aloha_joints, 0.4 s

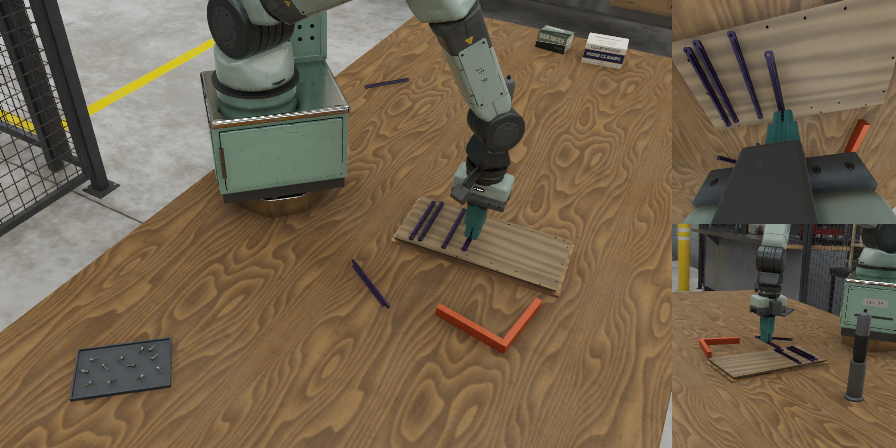R joints -30 54 25 110 -48 28 -48, 293 313 68, 1 -1 -100, 66 75 0, 3. Camera 1068 -147 809, -74 19 -65, 24 97 1
[-0.531, 0.942, 0.437, 1.911, -0.842, 0.487, -0.845, 0.03]

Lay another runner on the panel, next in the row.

[-0.554, 0.953, 0.431, 1.902, -0.844, 0.481, -0.827, 0.00]
